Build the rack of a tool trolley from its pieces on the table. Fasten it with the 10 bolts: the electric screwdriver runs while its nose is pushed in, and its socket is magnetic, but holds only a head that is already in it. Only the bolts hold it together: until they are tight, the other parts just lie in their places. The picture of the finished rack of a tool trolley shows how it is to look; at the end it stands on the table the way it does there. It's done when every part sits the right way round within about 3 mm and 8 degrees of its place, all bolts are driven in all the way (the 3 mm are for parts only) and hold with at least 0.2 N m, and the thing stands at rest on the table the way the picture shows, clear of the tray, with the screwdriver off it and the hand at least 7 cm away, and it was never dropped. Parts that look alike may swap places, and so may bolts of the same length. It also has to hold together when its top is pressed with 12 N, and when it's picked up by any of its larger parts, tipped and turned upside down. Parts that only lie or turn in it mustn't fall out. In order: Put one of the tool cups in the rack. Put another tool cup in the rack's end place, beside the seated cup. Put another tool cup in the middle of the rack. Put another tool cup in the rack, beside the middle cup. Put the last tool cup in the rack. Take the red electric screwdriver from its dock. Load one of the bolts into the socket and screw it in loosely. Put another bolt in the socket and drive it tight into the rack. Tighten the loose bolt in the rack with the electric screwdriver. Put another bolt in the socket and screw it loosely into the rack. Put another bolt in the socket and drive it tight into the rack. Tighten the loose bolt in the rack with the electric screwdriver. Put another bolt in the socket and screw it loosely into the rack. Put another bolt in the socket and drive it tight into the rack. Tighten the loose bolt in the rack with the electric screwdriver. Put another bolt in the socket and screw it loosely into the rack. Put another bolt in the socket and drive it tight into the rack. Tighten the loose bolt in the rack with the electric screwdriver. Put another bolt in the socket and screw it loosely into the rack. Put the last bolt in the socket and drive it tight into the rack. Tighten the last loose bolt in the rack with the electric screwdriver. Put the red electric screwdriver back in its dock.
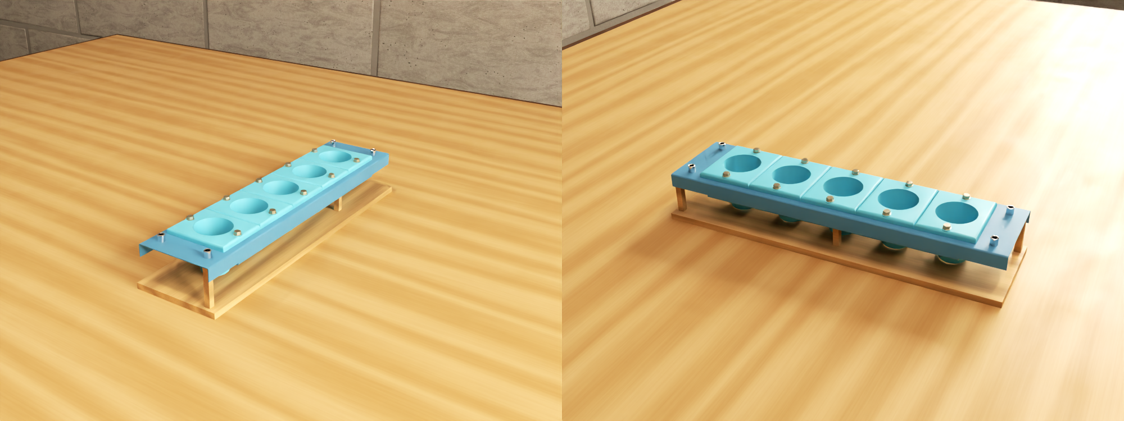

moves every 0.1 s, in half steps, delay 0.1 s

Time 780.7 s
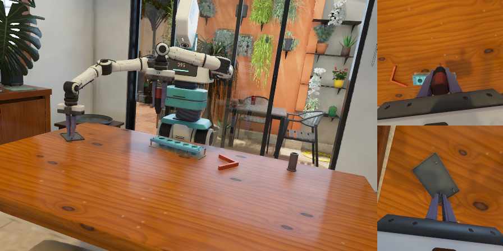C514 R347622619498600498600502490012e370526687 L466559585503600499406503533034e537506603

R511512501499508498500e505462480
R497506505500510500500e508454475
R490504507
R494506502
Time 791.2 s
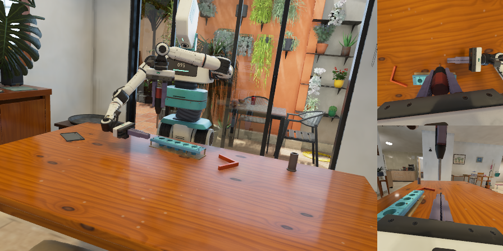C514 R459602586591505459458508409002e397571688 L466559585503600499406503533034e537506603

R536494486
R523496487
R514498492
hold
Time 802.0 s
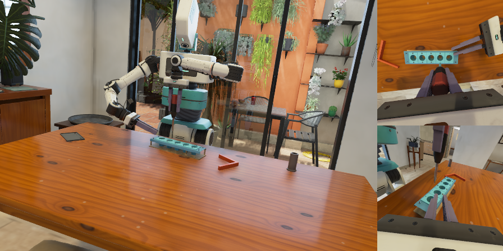C514 R464605620590543496496498400016e380558695 L484571626503600499406503533034e554513601

R493522543504484513496e493484496 L501516502
R497526526502490508509 L500510500
R498526509 L500504500
R501524502
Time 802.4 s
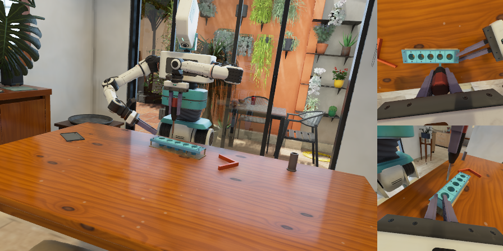C514 R462610630585552507508501400016e378555696 L484575627503600499406503533034e554515601

R502516499500500500497 L500498500
R502512499500500500496
R502510499500500500509
R500508500
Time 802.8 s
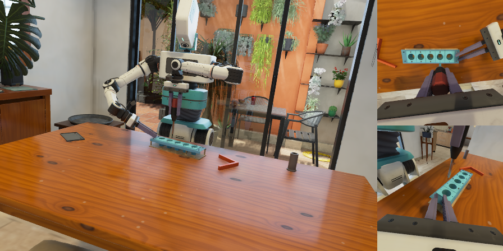C514 R462614630585552508509501400015e379557695 L484576627503600499406503533034e554515601

R498510501501500502497
hold
R499512502
R499512502501500502497
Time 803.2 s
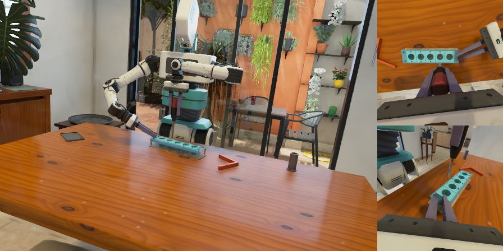C514 R462614630585551508509501400014e379557695 L484576627503600499406503533034e554515601

R499512502501500504497
hold
hold
R497512503501500502497
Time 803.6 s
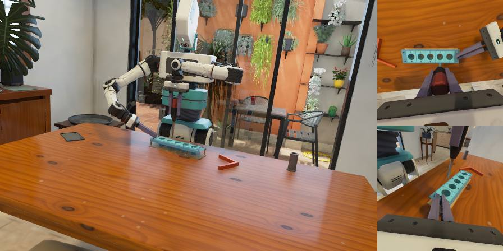C514 R463614630585551508509501400010e379557695 L484576627503600499406503533034e554515601

hold
hold
hold
R499512502501500504497
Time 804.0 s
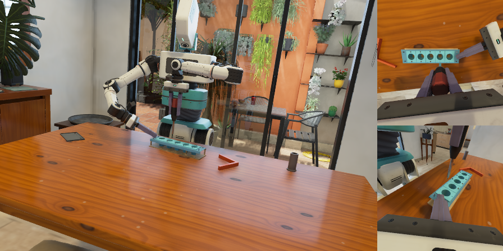C514 R462614630586551508509501400005e380557695 L484576627503600499406503533034e554515601

hold
hold
hold
hold
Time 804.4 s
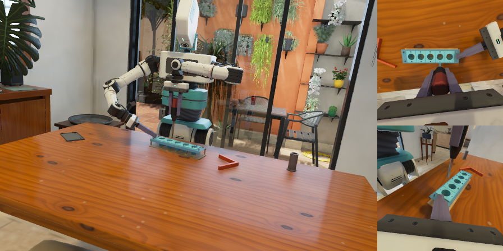C514 R463614630586551508509501400000e380557695 L484576627503600499406503533034e554515601

hold
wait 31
L499500498
L499504496
L498506494
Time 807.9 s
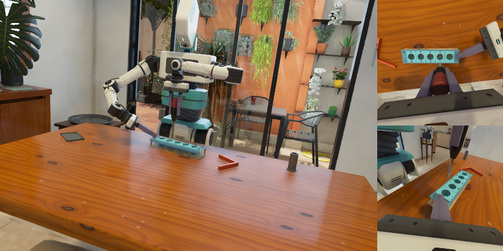C514 R463614630586551508509501400000e380557695 L484576627503600499406503533034e554515601

L499508496
L499508498
L499508498
L499510498
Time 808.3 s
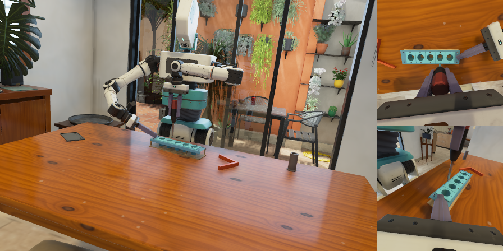C514 R463614630586551508509501400000e380557695 L484578626503600499406503533034e554516601

L500508500
L500506500
L499504498
L499502496
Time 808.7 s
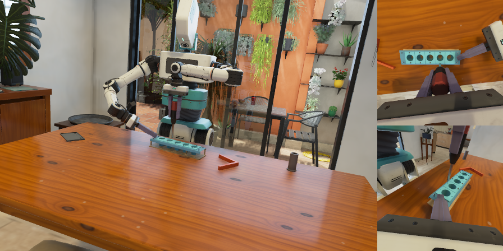C514 R463614630586551508509501400000e380557695 L484580626503600499406503533034e554517601

L499500498
L502500499
L502500501
L501500502
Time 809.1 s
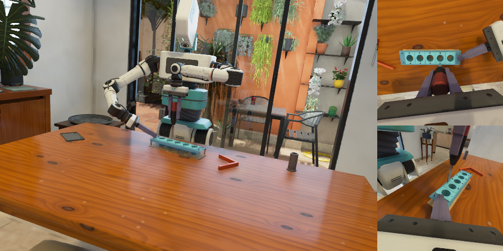C514 R463614630586551508509501400000e380557695 L484581626503600499406503533034e554518601

L499500502
L499502502
L498502501
L498502499
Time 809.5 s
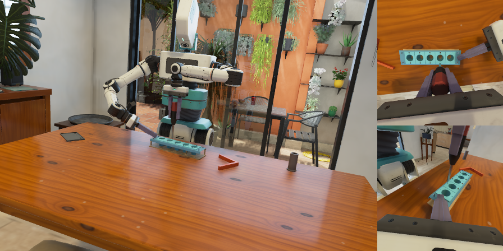C514 R463614630586551508509501400000e380557695 L484581626503600499406503533034e554518601

L498504499
L499508498
L499508498
L499506496
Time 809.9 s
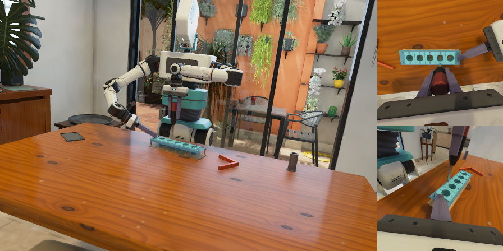C514 R463614630586551508509501400000e380557695 L484581626503600499406503533034e554518601

L501506498
hold
L502498501
L501498502
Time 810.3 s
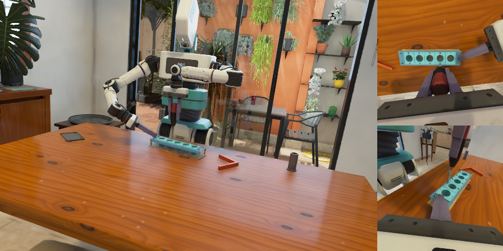C514 R463614630586551508509501400000e380557695 L484582626503600499406503533034e554519601

L499500502
hold
L496500501
L498500499
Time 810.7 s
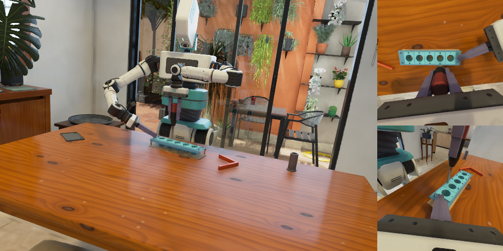C514 R463614630586551508509501400000e380557695 L484582626503600499406503533034e554519601

hold
L501500496
hold
L501500498
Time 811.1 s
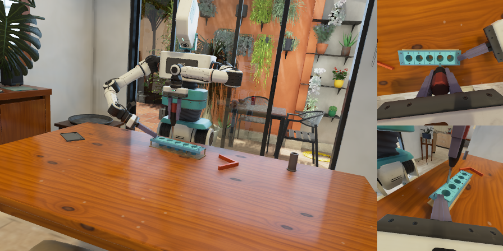C514 R463614630586551508509501400000e380557695 L484582626503600499406503533034e554519601

L502500499
L501500502
hold
L499502502
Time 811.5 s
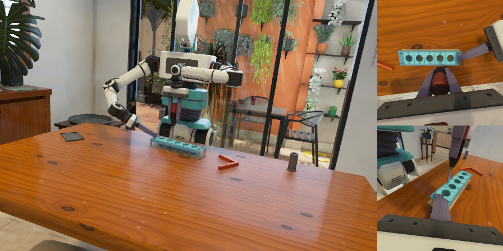C514 R463614630586551508509501400000e380557695 L484582626502600499406502533034e554519601

L498502501
hold
L499504498
L500506500
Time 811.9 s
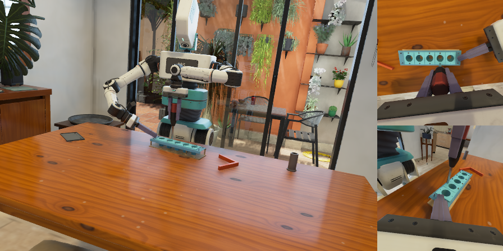C514 R463614630586551508509501400000e380557695 L484582626503600499406503533034e554519601

L500508500
L500510500
hold
hold
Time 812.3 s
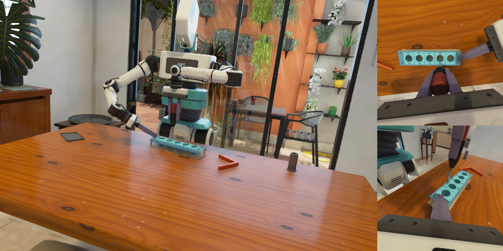C514 R463614630586551508509501400000e380557695 L484583626503600499406503533034e554519601

hold
hold
L500508500
hold
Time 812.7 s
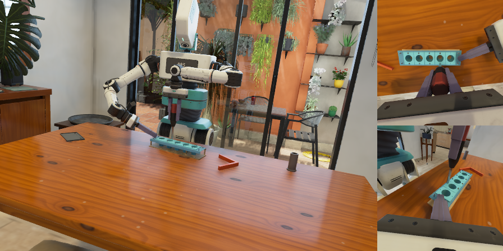C514 R463614630586551508509501400000e380557695 L484583626503600499406503533034e554519601

hold
hold
hold
hold
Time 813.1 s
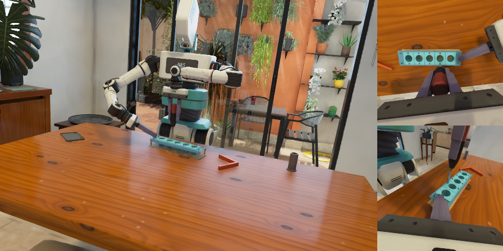C514 R463614630586551508509501400000e380557695 L484583626503600499406503533034e554519601

hold
hold
hold
hold
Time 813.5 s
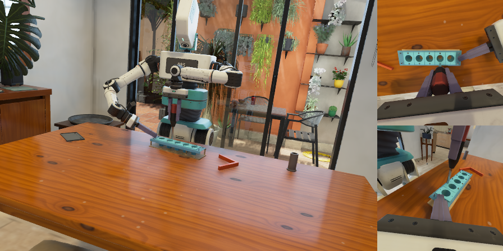C514 R463614630586551508509501400000e380557695 L484583626503600499406503533034e554519601

hold
hold
hold
L500506500
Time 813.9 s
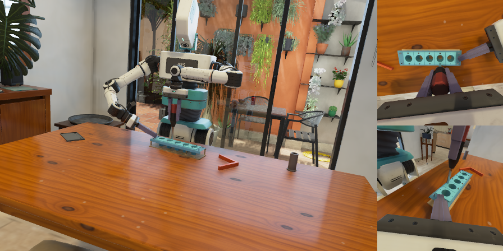C514 R463614630586551508509501400000e380557695 L484583626503600499406503533034e554519601

hold
hold
L500506500
hold
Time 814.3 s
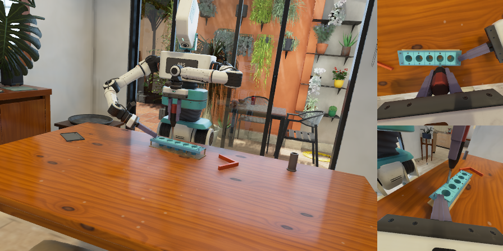C514 R463614630586551508509501400000e380557695 L484584626503600499406503533034e554519601

L500508500
hold
hold
hold
